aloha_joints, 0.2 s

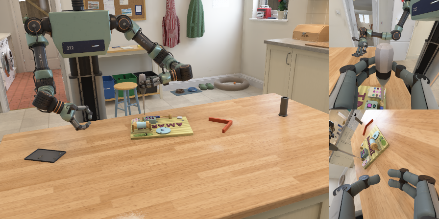R joints 15 -2 83 54 -95 56, 501 -33 102, -1 82 -57, 65 -43 -62, 14, tips 0 -16 129, 12 15 131, -12 15 131. L joints 0 46 89 126 -100 -3, 379 267 228, -16 -97 -17, -99 16 0, 27, tips 0 22 144, 12 -22 146, -12 -22 146. Torso joints 731. Base. Camera 1845 -94 617, -89 29 -34, 32 95 -4
[-0.006, 0.800, 1.548, 2.194, -1.738, -0.057, 0.22, 0.000, 0.022, 0.144, 0.012, -0.022, 0.146, -0.012, -0.022, 0.146, 0.270, -0.030, 1.451, 0.938, -1.664, 0.984, 0.11, 0.000, -0.016, 0.129, 0.012, 0.015, 0.131, -0.012, 0.015, 0.131, 0.731, 0.000, 0.000, 0.000]

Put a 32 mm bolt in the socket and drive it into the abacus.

[-0.006, 0.798, 1.547, 2.190, -1.740, -0.059, 0.10, 0.000, -0.009, 0.129, 0.012, 0.002, 0.137, -0.012, 0.003, 0.136, 0.270, -0.030, 1.452, 0.938, -1.664, 0.984, 0.11, 0.000, -0.016, 0.130, 0.012, 0.015, 0.131, -0.012, 0.015, 0.131, 0.731, 0.000, 0.000, 0.000]
